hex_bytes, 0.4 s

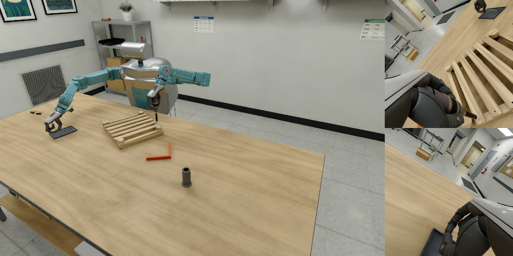R -885 734 1269, 1 98 -20, -73 -12 -67, 0, tips 18 39 106, 20 52 107, 7 45 63. L -239 581 1317, 7 100 4, 68 -8 73, 25, tips 19 -26 124, 23 -67 124, 6 -66 123. Base. Camera 761, -1 49 87, 100 2 0

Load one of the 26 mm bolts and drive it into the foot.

7E970672B7AA82B587FFF8008008008008008008008008007F1814687800800800E62800800800800800800800800800800800800
